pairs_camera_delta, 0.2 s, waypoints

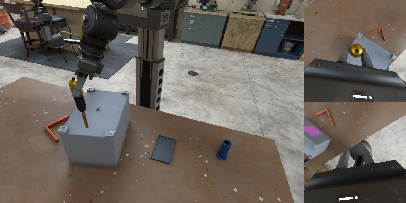R -583 -354 984, 8 91 41, -74 -23 63, 39. L -231 -39 541, -47 77 42, -24 -58 78, 34. Base. Camera 678, 5 -81 -58

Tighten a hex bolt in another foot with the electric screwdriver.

R: position x=+0 y=+0 z=+1 | L: position x=-68 y=-2 z=+1 rotation rx=+0.2 ry=-14.4 rz=-8.5 grip=-34 | base forward=+0 left=+0 turn_left=+0.0
